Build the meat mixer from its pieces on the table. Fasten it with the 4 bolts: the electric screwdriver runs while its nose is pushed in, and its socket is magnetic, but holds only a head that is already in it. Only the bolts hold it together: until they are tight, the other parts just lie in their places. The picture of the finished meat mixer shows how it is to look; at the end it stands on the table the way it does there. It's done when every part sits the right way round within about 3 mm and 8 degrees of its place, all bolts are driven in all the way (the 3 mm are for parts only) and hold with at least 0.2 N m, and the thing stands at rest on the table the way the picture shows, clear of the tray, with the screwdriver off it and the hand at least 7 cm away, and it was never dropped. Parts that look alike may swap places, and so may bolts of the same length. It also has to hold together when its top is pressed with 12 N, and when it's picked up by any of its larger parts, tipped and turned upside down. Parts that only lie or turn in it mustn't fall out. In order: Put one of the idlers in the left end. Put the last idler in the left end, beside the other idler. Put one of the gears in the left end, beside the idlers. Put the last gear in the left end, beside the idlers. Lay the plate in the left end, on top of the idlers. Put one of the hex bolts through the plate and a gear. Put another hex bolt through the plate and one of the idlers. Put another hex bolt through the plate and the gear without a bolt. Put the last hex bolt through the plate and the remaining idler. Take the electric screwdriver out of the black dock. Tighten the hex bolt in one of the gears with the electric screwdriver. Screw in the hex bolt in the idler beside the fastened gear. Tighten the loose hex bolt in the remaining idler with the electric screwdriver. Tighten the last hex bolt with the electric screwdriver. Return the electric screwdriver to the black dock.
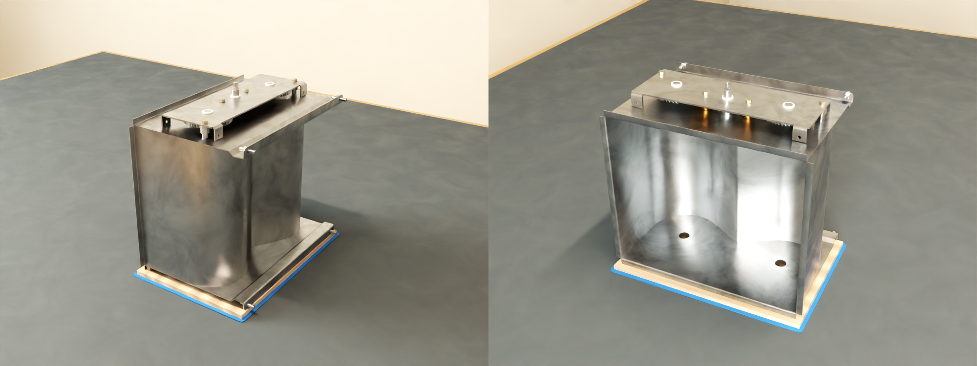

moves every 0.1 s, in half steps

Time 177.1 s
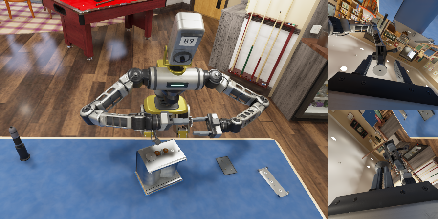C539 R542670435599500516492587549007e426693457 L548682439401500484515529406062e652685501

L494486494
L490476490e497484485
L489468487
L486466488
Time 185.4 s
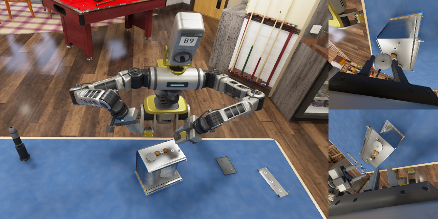C539 R486682422549587509414546524022e414668463 L531693429448582522499526403048e617650461

R408522477494520552500 L492528486482496445500
R408524477495524550500 L494528485481494446500e421438491
R414528478497524546500 L494526485481492451500
R424530481499522538500e495484509 L493526487480492457500
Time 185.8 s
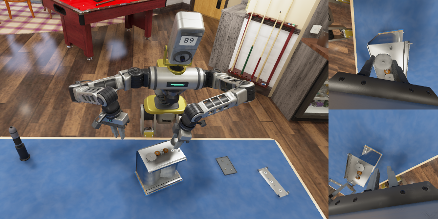C539 R466687418516599501409514538022e414665464 L530699426483598509511511401048e601638458

R442528484500518530500 L496524491483494468500e444478499
R462520490499512518500e497494505 L497518494490496481500
R481514494500506509500 L499514497496498491500
L499504497496498498500
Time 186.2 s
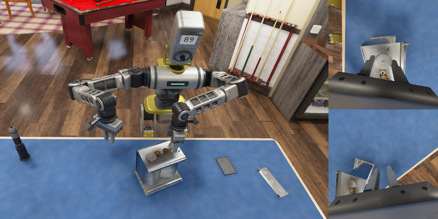C539 R457691415501600500412501547022e413664466 L529703425500600501515501401048e592634458

hold
R500500500 L500498500500500500500
hold
hold
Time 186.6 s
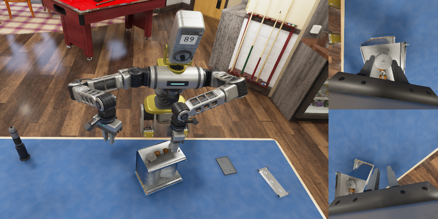C539 R457692415501600500412501547022e413664466 L529703425500600500515500401048e592635458

hold
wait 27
L500500500499500502500
L500506500498502508500
L500510500496504516500
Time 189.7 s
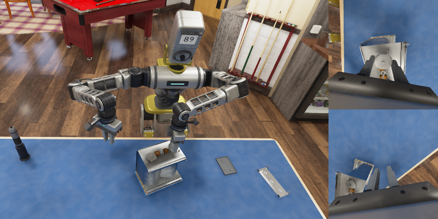C539 R457692415501600500412501547022e413664466 L529704425496600499514500401048e593635458

L499512502496506516500
L499510502496504511500
L500508500499502506500
hold
